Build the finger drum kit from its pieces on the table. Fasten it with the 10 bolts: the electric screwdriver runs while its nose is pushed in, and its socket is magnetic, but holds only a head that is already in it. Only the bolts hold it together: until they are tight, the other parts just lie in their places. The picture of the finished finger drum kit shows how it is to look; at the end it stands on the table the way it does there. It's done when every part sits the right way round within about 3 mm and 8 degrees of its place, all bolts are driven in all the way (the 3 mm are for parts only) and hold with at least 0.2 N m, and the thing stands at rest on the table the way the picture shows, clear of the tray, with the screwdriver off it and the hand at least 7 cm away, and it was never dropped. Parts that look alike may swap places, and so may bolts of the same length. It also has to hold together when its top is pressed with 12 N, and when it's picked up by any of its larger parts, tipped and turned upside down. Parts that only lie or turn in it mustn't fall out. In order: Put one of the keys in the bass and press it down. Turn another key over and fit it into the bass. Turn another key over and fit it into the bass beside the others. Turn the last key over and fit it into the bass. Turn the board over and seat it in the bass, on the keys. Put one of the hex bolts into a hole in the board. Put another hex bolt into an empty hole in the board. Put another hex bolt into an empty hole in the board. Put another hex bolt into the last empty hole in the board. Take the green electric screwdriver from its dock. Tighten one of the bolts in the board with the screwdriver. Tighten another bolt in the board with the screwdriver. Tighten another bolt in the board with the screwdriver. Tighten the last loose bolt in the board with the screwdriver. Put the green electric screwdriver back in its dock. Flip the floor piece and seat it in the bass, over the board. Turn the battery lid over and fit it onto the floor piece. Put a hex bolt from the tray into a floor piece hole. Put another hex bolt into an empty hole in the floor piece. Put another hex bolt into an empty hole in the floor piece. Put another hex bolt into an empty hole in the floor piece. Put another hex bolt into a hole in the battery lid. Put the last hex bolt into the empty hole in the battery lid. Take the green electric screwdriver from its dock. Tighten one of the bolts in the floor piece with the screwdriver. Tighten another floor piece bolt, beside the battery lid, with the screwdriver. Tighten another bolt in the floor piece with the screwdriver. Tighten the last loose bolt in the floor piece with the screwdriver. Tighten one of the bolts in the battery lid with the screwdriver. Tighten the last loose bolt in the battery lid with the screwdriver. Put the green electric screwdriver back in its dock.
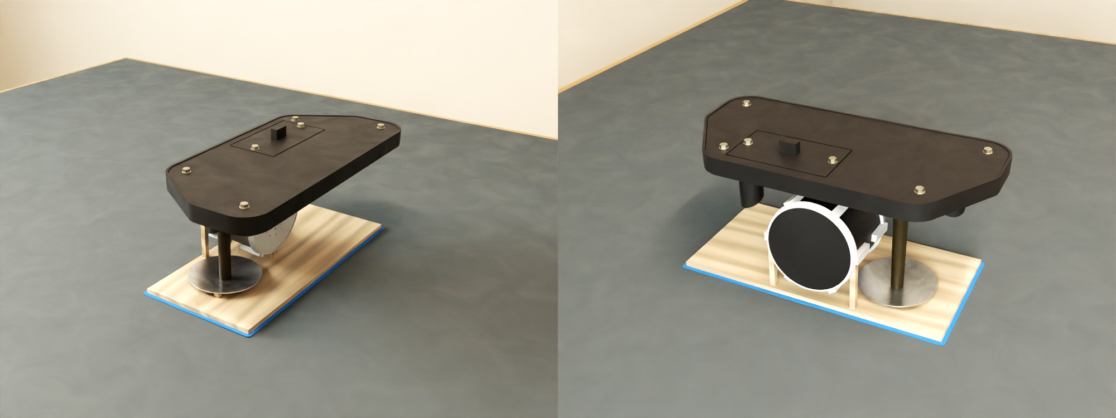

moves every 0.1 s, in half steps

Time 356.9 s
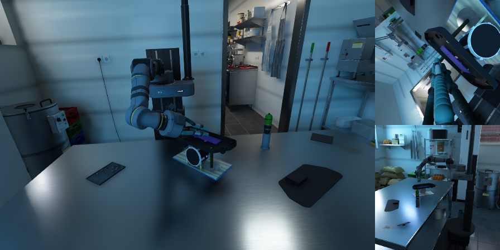C522 R517580431582539541467592478012e454515448

R589492507515504483500
R570514505511504486500
R547536503508504490500
R522542500507502493500
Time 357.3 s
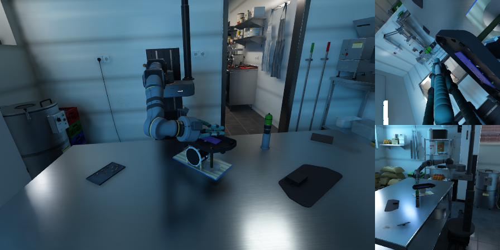C522 R532582433586527543476596488012e463527448

R506540497503502495500
R500524498502502498500
hold
hold
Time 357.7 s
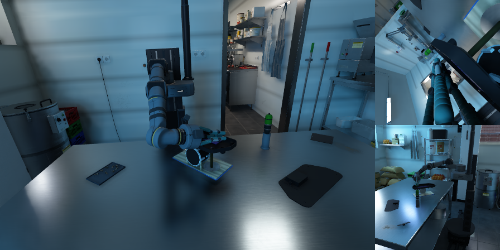C522 R533587432587524543479597490012e464537450

hold
hold
R500502500
hold
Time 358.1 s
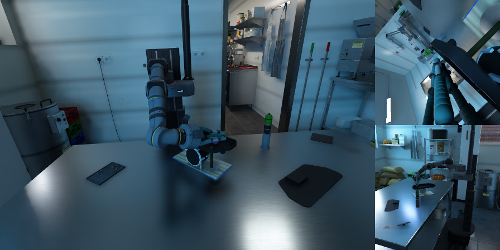C522 R533588432587524543478597490012e464537450

R500500500
hold
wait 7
R498502509
R494504524
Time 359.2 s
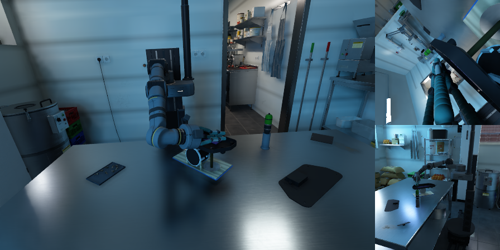C522 R533588433587524543478597490012e464536449

R494506534
R493508536
R496510529
R497512517
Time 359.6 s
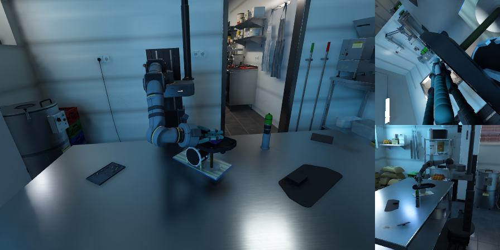C522 R532590440587524542478597490012e462528448

R499510506
hold
hold
hold
hold
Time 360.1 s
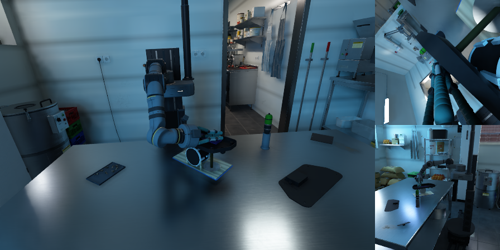C522 R532591441587524543478597490012e463529448

hold
R500502500
R500504500
R500506500
R500506500
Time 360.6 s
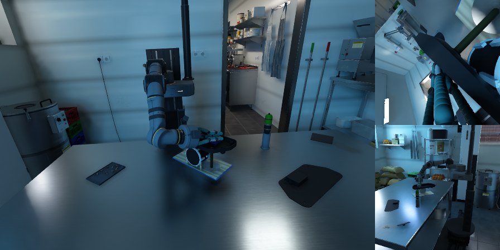C522 R532592441587524543478597490012e463530448

R500508500
R500508500
R500506500
R500498500
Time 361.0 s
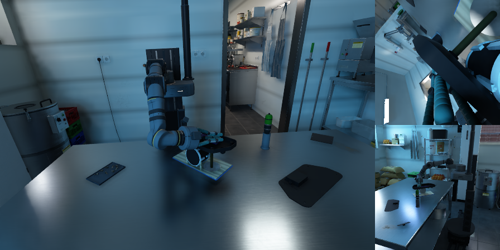C522 R532593441587524543478597490012e463532449

hold
hold
hold
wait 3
R500502500
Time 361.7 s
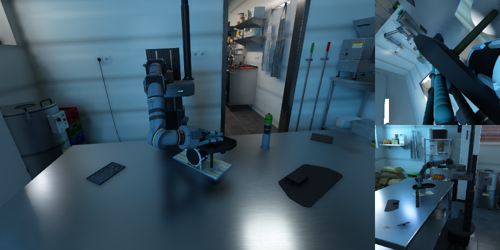C522 R532592441587524543478597490012e463531449

R500504500
R502504500
R502502502
R502502502
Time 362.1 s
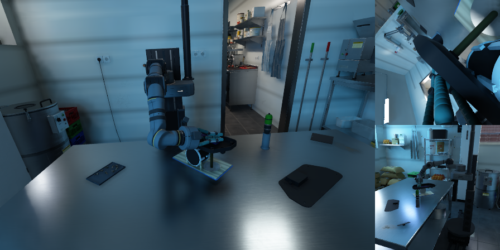C522 R532593441587524543478597490012e463532449

R504502501
hold
R500500498
R499502496
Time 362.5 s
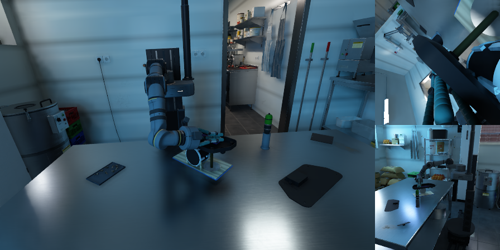C522 R532593441587524543478597490012e463532449

R497502494
R497504496
R495506497
R495504497
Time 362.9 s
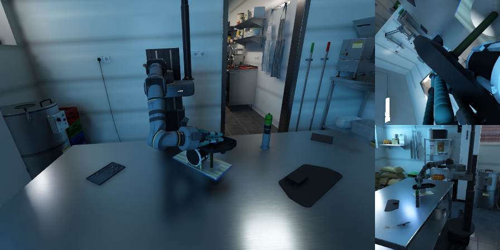C522 R532593440587523543479597490012e463533449

R493504497
hold
R494502499
hold
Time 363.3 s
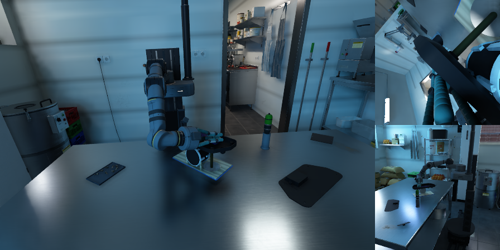C522 R532593440587523543479597490012e462533449

R494502501
R496504501
R496504503
R499504504
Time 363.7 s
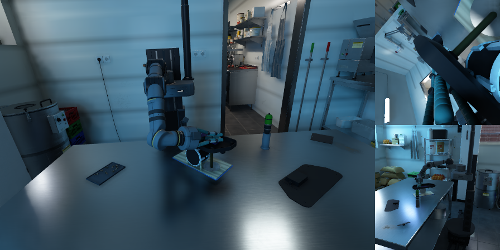C522 R532593440587523542479597490012e462532449

R501502504
R500504502
hold
R500504500
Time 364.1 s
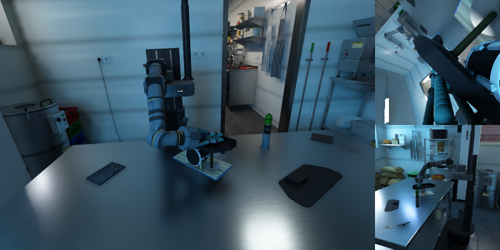C522 R532593441587524543479597490012e463532449

hold
hold
hold
hold
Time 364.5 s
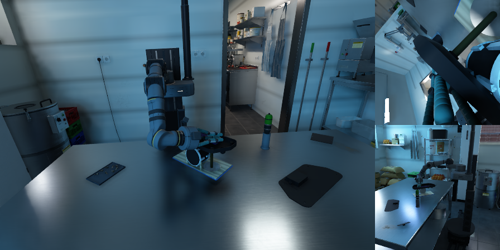C522 R532593440587524543479597490012e463532449

hold
hold
R498502502
R498504502
hold
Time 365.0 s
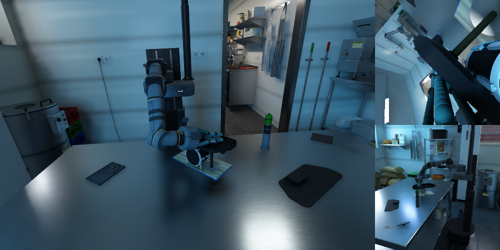C522 R532593441587524543479597490012e462532449

R500500500500500500500
hold
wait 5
R498500500
R498502500
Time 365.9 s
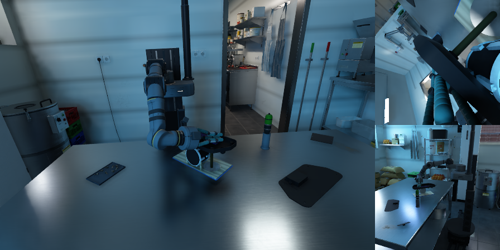C522 R532593441587524542479597490012e462532449

R496504501
hold
R494504501
R494504499
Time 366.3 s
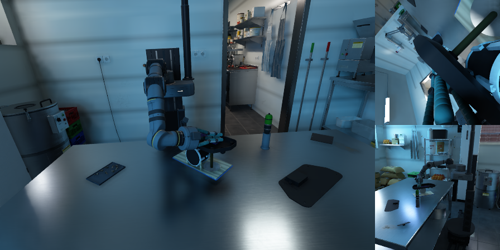C522 R532593441588523542479597490012e462532449

hold
R495504497
R497504496
R499504496
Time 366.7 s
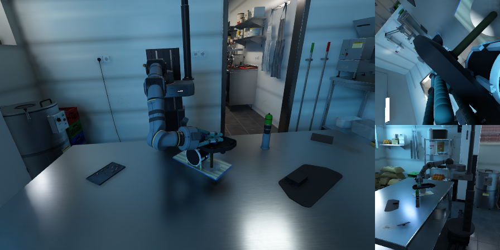C522 R532593441587523543479597490012e462533449

R502502498498500502500
hold
R504502499
R505502503
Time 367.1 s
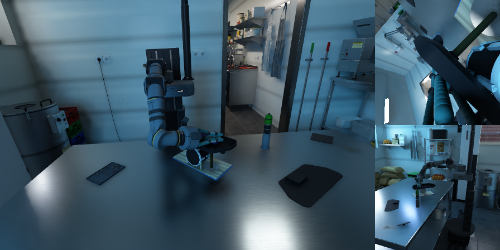C522 R532593440587524542479597490012e463532449

hold
R503502504
R503502506
R501502504
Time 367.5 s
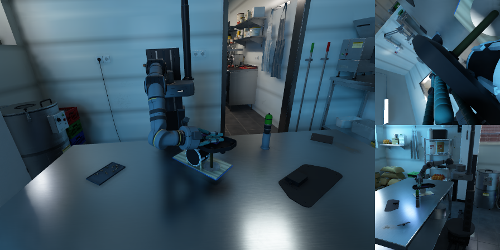C522 R533593441587524543478597490012e463531449

R496500501
hold
R494502501
R494502499
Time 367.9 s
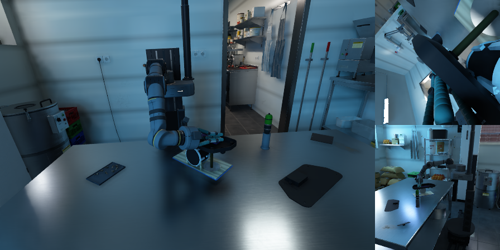C522 R532593441587524542479597490012e463531449

R493502497
hold
R495504497
R498504498
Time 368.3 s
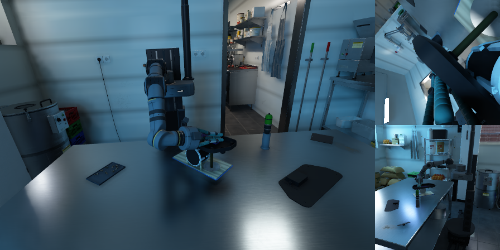C522 R532593441587523543479597490012e463532449

hold
hold
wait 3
R498502498500500502515
R498500498500500502506
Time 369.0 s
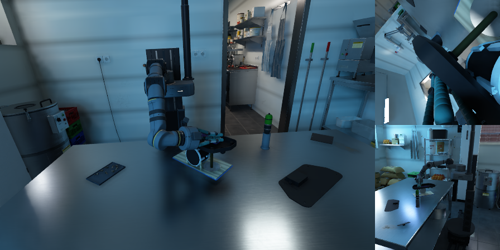C522 R532593441587524543478597490012e463532449

R496498499
R498498500
R500494498
R501484496
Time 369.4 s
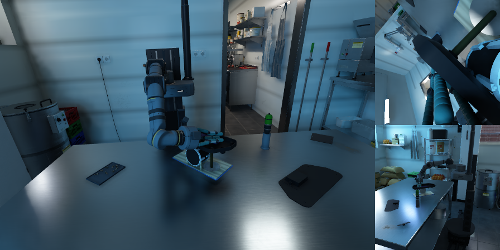C522 R532593441587524543478597490018e463531449

R502476489
R503478475
R505484464
R506490466
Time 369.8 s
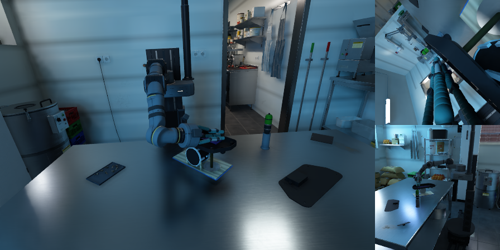C522 R532588436587524543478597490018e463532449

R505494473
hold
hold
hold
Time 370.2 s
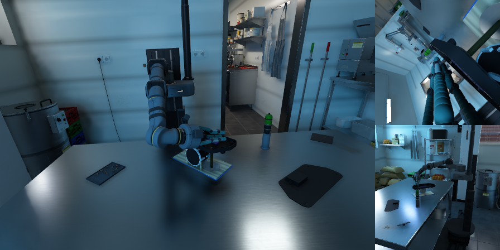C522 R533587432587524543478597490018e464537449

R500500498
hold
hold
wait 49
R498498500
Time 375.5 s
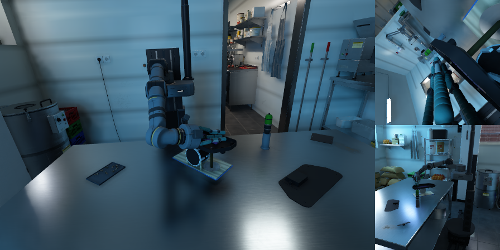C522 R533587432587524543478597490018e464537450

R496480501502502502500
R488464500505504505500
R457466500509506513500
R427480500514510520500
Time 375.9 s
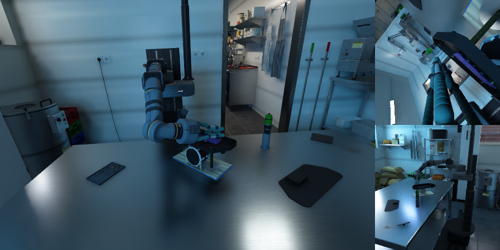C522 R529582432587527541473596494018e460525448

R406494500515512524500
R396506500513514524500
R394514500507514527500
R396518500501510528500
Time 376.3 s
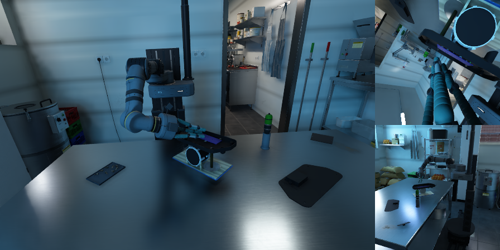C522 R507582432586539534456590507018e446511448

R396520500498508531500
R396522500496508531538
R398522499494506534500
R394522498492504534500
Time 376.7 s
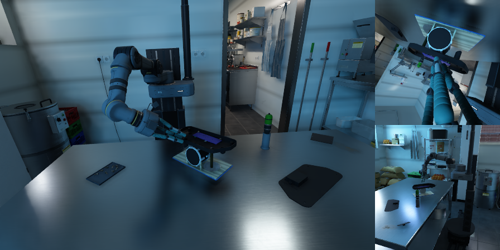C522 R484587432576559526437577508023e435500452

R396520498490504534500
R394520498491504536500
R396520502491502536500
R396520502491502536500
